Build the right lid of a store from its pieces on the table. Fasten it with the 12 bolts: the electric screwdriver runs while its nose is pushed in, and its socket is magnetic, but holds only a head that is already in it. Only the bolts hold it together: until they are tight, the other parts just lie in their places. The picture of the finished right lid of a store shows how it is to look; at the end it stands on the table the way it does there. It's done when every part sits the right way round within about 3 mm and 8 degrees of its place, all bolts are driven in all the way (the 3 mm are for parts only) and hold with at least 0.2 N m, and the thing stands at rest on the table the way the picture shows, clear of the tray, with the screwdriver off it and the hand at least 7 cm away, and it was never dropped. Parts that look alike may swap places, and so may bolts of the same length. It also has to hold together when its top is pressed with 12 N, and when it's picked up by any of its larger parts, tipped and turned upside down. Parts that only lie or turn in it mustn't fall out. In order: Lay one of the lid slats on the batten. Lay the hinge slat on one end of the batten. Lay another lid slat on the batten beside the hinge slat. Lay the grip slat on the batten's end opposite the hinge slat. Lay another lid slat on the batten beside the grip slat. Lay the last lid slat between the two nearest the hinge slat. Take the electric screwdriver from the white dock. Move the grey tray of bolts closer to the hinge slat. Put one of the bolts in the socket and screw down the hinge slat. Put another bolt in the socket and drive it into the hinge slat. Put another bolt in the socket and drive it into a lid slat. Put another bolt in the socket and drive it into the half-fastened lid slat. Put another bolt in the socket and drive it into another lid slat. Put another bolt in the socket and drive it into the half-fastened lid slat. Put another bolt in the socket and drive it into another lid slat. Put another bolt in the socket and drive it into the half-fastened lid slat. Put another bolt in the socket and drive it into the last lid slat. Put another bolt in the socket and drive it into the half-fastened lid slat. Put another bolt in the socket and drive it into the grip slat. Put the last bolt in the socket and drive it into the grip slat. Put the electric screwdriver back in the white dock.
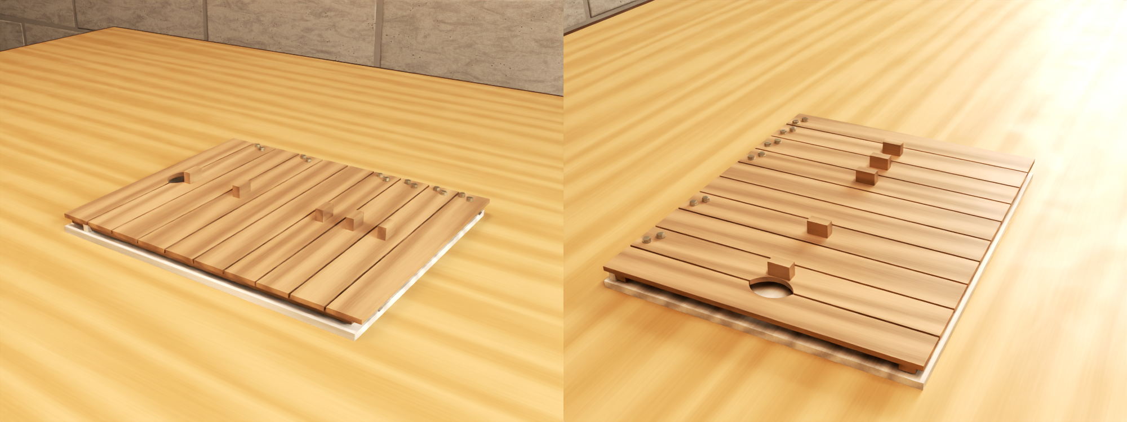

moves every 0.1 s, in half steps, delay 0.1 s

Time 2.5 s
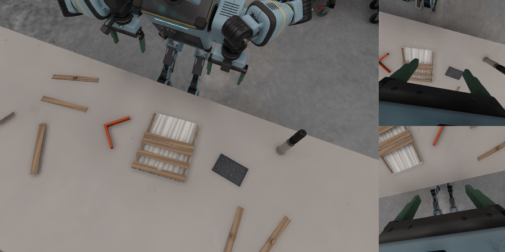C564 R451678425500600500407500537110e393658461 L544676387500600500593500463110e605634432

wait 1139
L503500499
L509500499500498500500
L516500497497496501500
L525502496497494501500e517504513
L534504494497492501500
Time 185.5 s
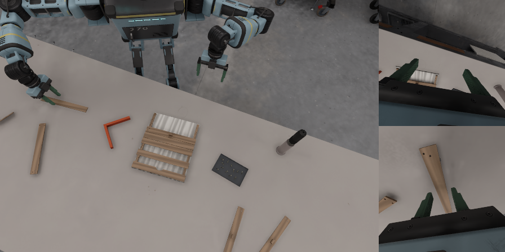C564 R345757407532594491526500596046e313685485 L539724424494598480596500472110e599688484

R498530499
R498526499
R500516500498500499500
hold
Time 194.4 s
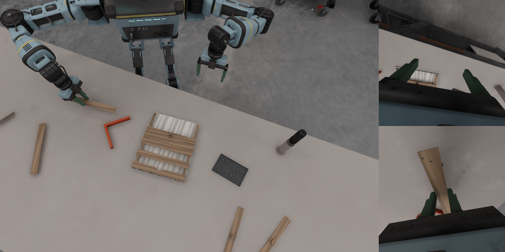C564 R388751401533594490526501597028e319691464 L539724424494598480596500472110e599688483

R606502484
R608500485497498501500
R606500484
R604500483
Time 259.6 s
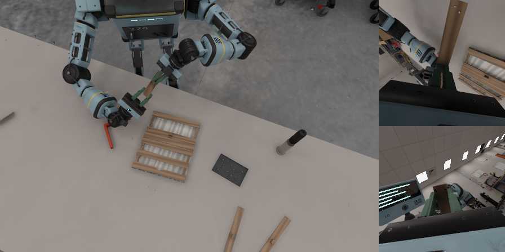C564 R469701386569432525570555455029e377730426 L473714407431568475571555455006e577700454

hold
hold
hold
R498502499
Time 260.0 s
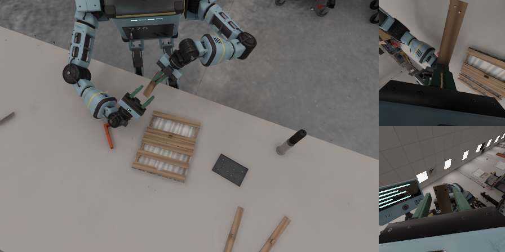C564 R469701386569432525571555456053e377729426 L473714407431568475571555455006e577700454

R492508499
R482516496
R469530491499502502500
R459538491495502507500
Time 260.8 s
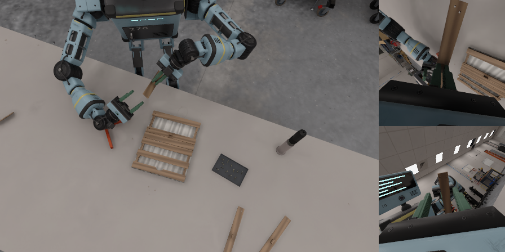C564 R456712386579448531560558445053e368727428 L473714407432569475572555457006e577700453

R453516529454508549500 L515524478524476492500
R451516529453504551500 L522534470534466489500
R449516528452500548500 L525538467538460489500
R448518530452498548500 L526540465539458487500e481484482
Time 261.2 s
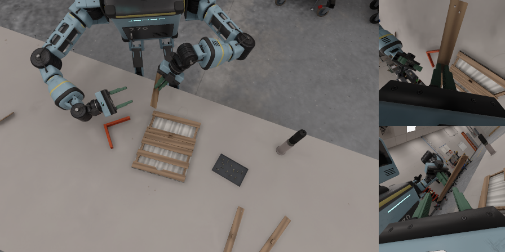C564 R446715392592491537536552423053e349712431 L477720402441578477581556484006e574699451

R446518529454496549500 L526538465537456486500
R445516527454492549500 L525538467533454485500
R445516527454488549500 L527540467532454484500
R443516526456486550500 L526538465530452483500
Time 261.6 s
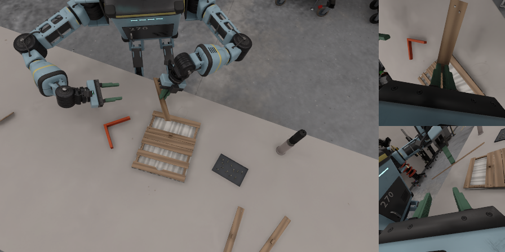C564 R434719398586537536524533409053e338697437 L482729395456588483584547527006e570696447

R442514525458484550500 L526538465528450483500
R440512524460482551500 L526538465526450482500
R439512526461478552500 L526538465522450481500e463488478
R438512524464476551500 L526536465520450480500
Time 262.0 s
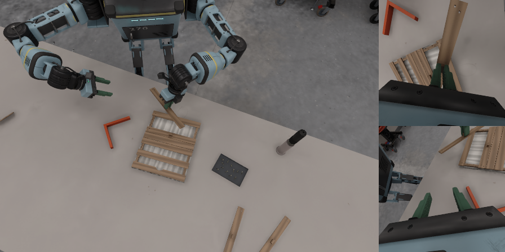C564 R421722403561575527527512405053e332687441 L488737387473596490572527564006e563695442

R439510520467476549500 L526534465518448479500
R446508518472478545500 L525536467517448478500
R461504513481484534500 L525538469512452479500
R476502508488490521500 L521538472510456480500
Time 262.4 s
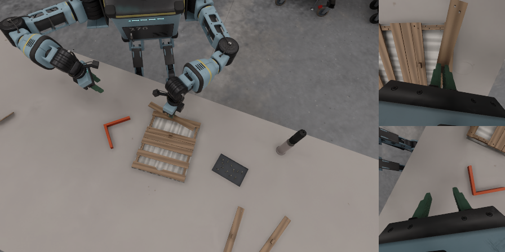C564 R409724408528595514541501409053e331682444 L494745380491600497544507589006e554694438

L513540481507470486500
R497500501 L508538490503486493500
R500500500500500500500 L503534497501496498500
L501524498e498506499
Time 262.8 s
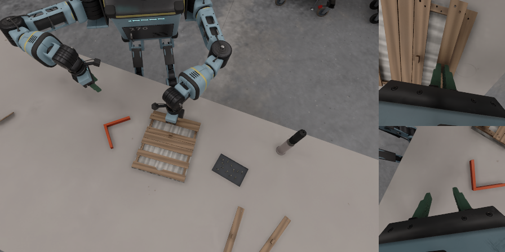C564 R407724408522597511544500410053e331681444 L497753377501600501527499596006e546696435

L500514500500500500500
L500506500
hold
hold
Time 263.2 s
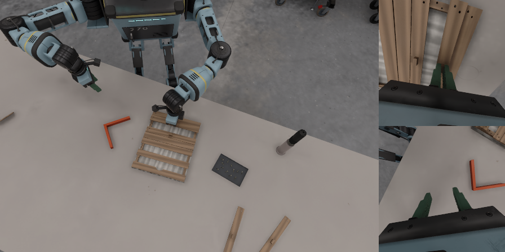C564 R407724408522597511544500410053e331681444 L497756376501600501527499596006e546697435

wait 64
L500502500
L500502500497500501500
L500502500
L500502500
L500504500
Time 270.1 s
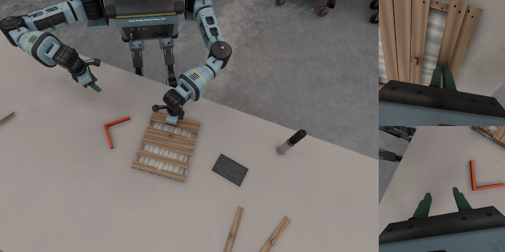C564 R407724408522597511544500410053e331681444 L497756376500600500527500596006e547698435

L498506499
L500506500
L500506500
L500504500
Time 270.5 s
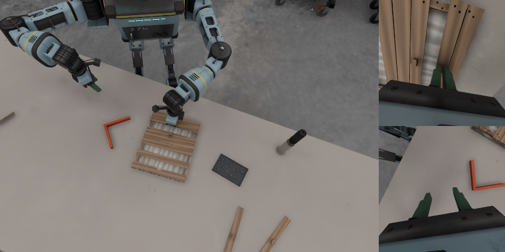C564 R407724408522597511544500410053e331681444 L497757376500600500527500596006e546698435

L499504502
hold
hold
hold
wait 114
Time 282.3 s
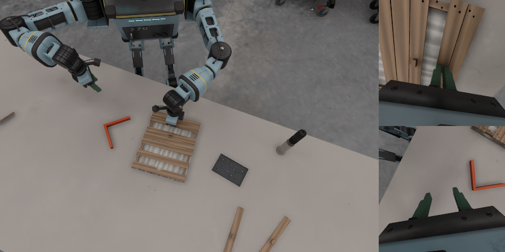C564 R407724408522597511544500410053e331681444 L497758376500600500527500596006e547699435

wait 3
R500500500500500500503 L500504500500500500517
R493502497499498502500
R481504495500496506492 L500502500
R459510489500494511500 L500490500
R440514484501492515495 L500480500
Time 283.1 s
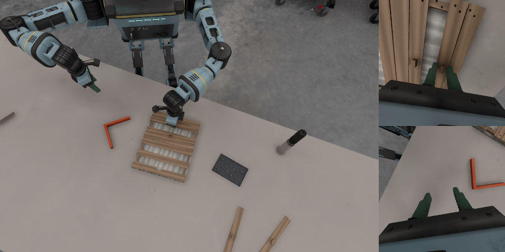C564 R405724408520597511545501411048e330681444 L497758377500600500527500596023e547699435

R420520479501488520500e490498515 L506462507500498500500
R407522476502486522495 L515450516498496499500
R400524476502486524500 L532448535494492500500
R400528478501486526495 L550462559494488500500
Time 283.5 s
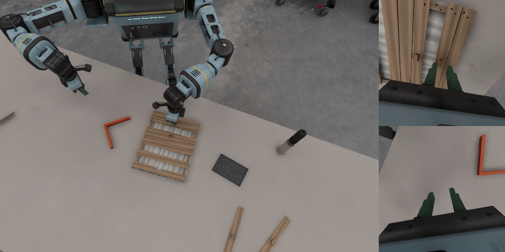C564 R389728403506599513551508415038e328681447 L498750378500600499525501597023e549694436

R400522476501484526500 L562460568491486501500
R401522474503484527496 L563462571491484501500
R399522473503486527500 L563460572491484501500
R400522471503486527496 L565460573492484499500
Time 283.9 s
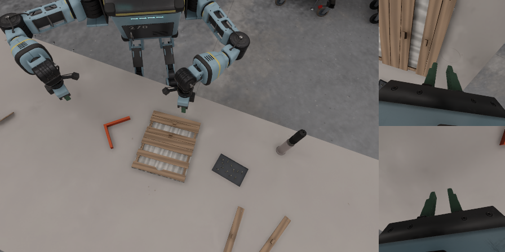C564 R367733398486598514558520421029e326683450 L510742392501600492516508598023e568691446

R400522471503486527500 L566460576492484499500
R400522471503486527497 L564460575491484501500
R397520472504484525500e497500501 L565460573489484500500e568478576
R399520473505484526497 L565462573492482499500
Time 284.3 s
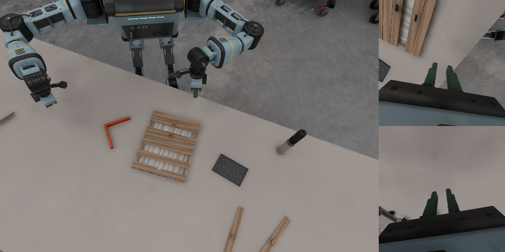C564 R345738391466593514561533428022e326685451 L523734408502599484504516599023e585689461

R397518472505486527500 L560464567494484500500
R400518469505486527500 L551464557494488500500
R400522471505486526500 L538476542494490500500
R402522472505486526495 L523486525
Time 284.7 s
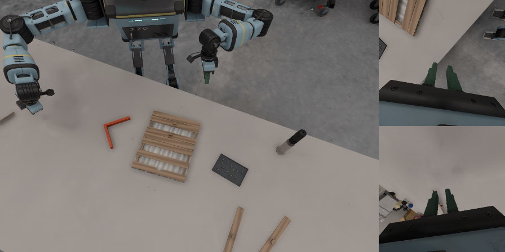C564 R323743385448584514560548436019e326686450 L536726422504597478493522597023e596685478

R403520473505486526500e509504486 L512494513
R410518473506486524500 L505498504
R426518481504488518500 L502500501500498500500
R447524493502492511500
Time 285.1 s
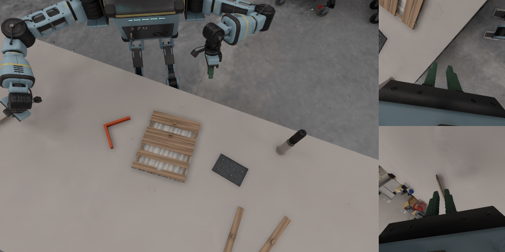C564 R303747380433573513556561445014e328687447 L539724426505597476491524597023e598684483

R467524503500496506500 L500500500
R482522508
R491514507
hold
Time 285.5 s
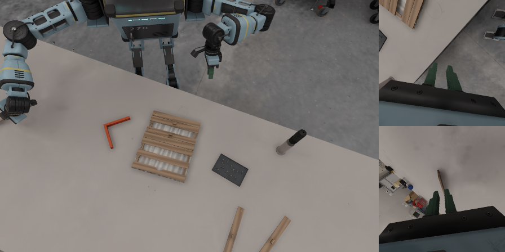C564 R294752380429569511555565447014e328690447 L539724426505597476490524597023e598684483

hold
hold
hold
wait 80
R499504502
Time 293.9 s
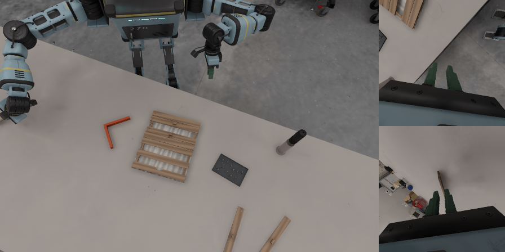C564 R294752380429569511555565447014e328690447 L539724426505597476490524597023e598684483

R496510505
R489520511
R483530517
R483528517
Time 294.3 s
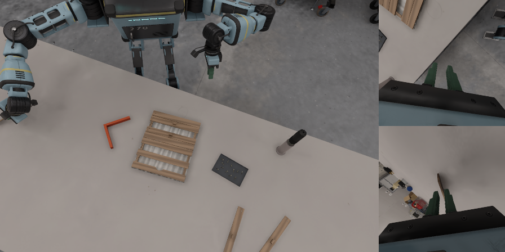C564 R293755382428569511555565447014e328690448 L539724426505597476490524597023e598684483

R488520510
R493510506
hold
hold
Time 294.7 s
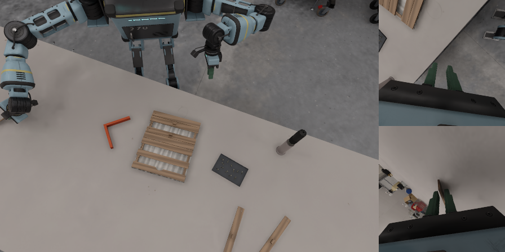C564 R290759384428569511555565447014e327692449 L539724426505597476490524597023e598684483

R502500501500500500486
hold
hold
hold
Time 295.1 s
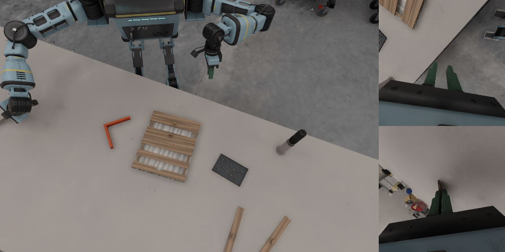C564 R290759384428569511555565447004e327692449 L539724426505597476490524597023e598684483

hold
R501492498
R499480497
R502464501500498500500
R509448503
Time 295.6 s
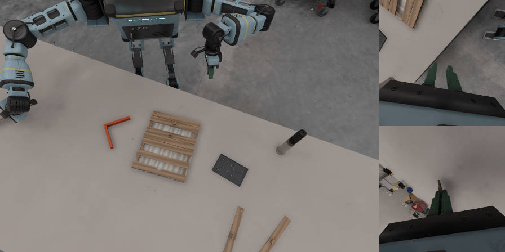C564 R290756384428569511555565447004e327691450 L539724426505597476490524597023e598684483

R534446506500494500500
R560454510501488498500
R582466514501482498500
R596474517501480498500
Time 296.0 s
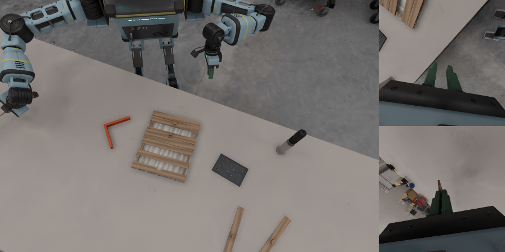C564 R300746385428570505559564451004e323688455 L539724426505597476490524597023e598684483

R604478519501478498500
R604478519501478498500e498490506
R603478517501478496500
R601478514501478496500
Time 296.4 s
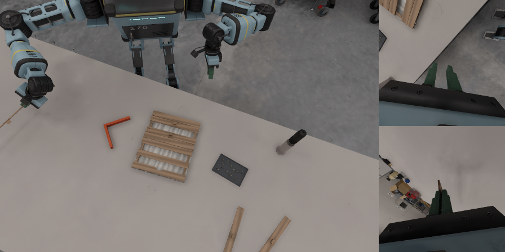C564 R322740390429570493567563462004e321687458 L539724426505597476490524597023e598684483

R603480517501478498500
R603478517500480500500e514490473
R604478518500480500500 Le500506496
R605478516500478500500e524486458
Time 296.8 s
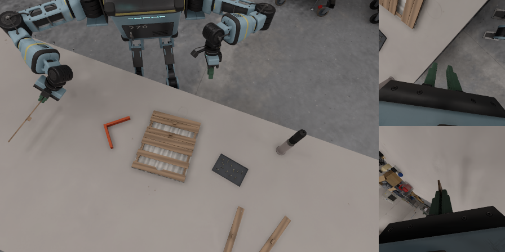C564 R343735393432571482573563473004e323685455 L539724426505597476490524597023e598683483

R604478518502478501500 L500500500e500506496
R605474516500478500500e540464444
R606480518502478501500e550448440 Le499506497
R607472516500478500500e562428438
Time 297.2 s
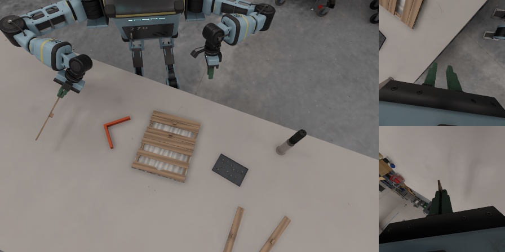C564 R366730397436571470576563485004e330682445 L539723426505597476490524596023e598683483

R604478519501478503500e571430441
R605474516499478502500e584418446
R594480518499480502500e581436453
R584478514500482500500e573450463
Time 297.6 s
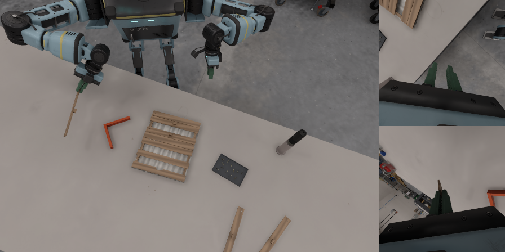C564 R388725401440569460576565498004e345666432 L539724426505597476490524597023e598685483

R564486511500486500500e561462474
R542494507500492500500e544472486
R520496503500496500500
hold
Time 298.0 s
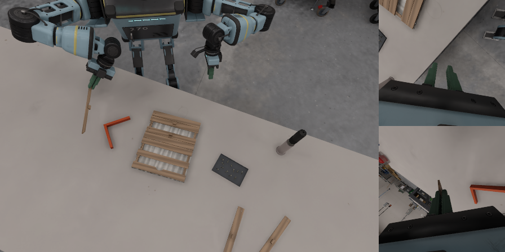C564 R401722404444569455576565505004e359657427 L539724426505597476490524597023e598684483

R500498500
R500500500
hold
hold
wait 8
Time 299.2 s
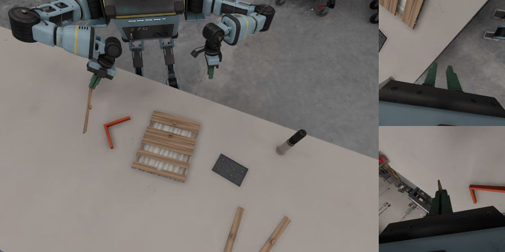C564 R401722404444569454576565505004e359657426 L539724426505597476490524597023e598684483

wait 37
B500501499
B499503497
B499504495
B499506493
B498508491
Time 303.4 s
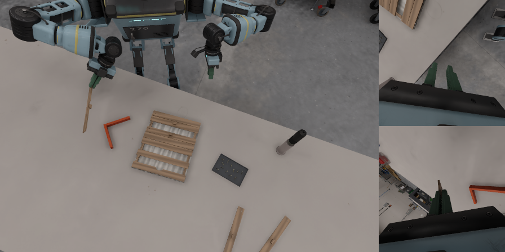C564 R401722405443569455576565504004e360657428 L539724426505597476491524597023e599684482

B498510490
B498512488
B497513485
B496515483
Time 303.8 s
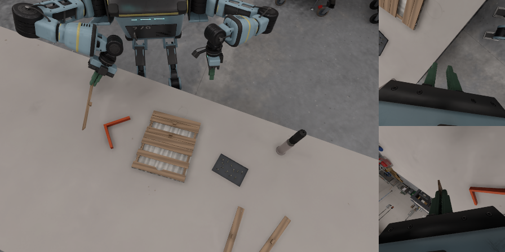C564 R401722408442569457576565502004e361657432 L540724424504597476494524597023e602684479

B496516482
B496518480
B496520478
B496522476
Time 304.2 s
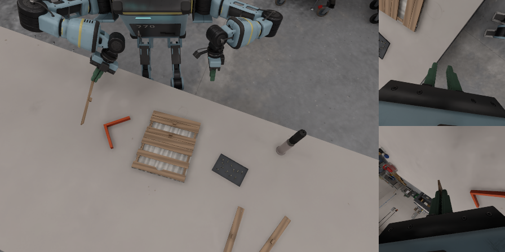C564 R402722415440569460576565497004e362657440 L541724422503597476500524597023e606684474

B496523475
B495524473
B494526472
B494528470
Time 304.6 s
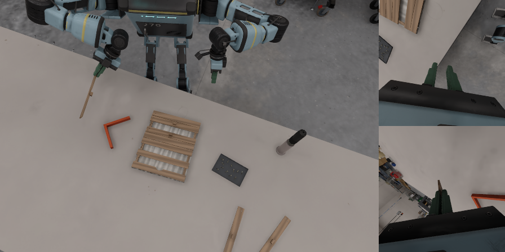C564 R403722422437569465576565491004e366657451 L543724419501597476507524597023e611684466

B494529468
B494530467
B494531466
B494532464
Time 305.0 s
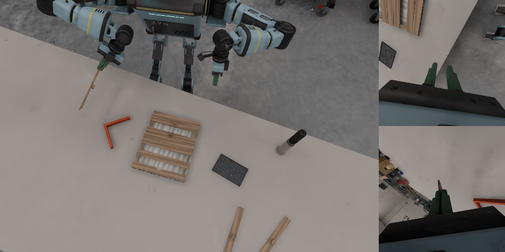C564 R406722432434569471574565484004e371657464 L545724416498597476517524596023e617684456

B494534463
B493535462
B493535461
B493536460
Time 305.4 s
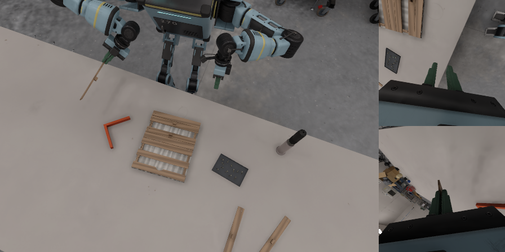C564 R410722443431569479572565476004e379657478 L546724411496597476527524593023e622684443

B493537459
B493538458
B493539457
B492540457
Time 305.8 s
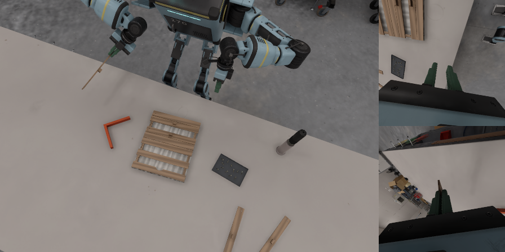C564 R416722455429569488569565467004e390657493 L547724406493597477539524589023e626684428

B492540457
B492540456
B493541455
B493541454
